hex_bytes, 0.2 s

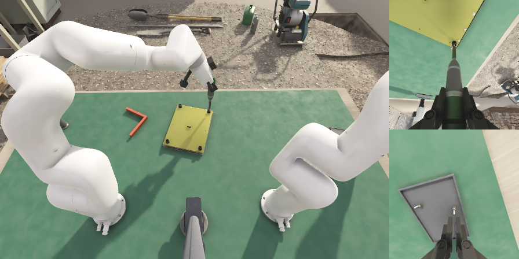R 735 750 435, -5 99 -9, 88 0 -48, 5. L 72 577 609, 45 89 11, -22 0 98, 29. Camera 795, 0 84 55, 100 0 0

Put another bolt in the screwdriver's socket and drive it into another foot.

804800841800800800EA280F80381C800800800FF1
